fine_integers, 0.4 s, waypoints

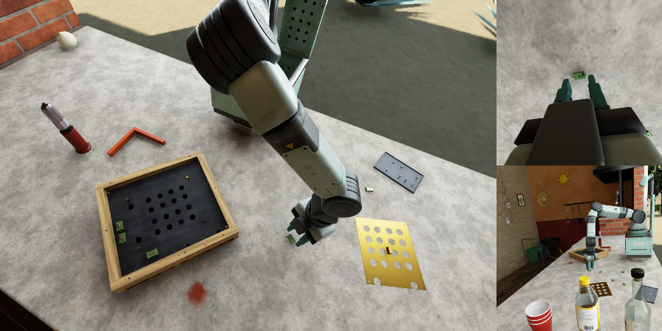R 369 310 35, 14 -10 -99, -60 -80 -1, 34. Camera 604 231 644, -51 -19 -84, -44 89 6
36874,30973,3455,29229,-9840,2566,3416

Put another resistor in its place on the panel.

36680,30967,1296,29379,-9462,2564,3416
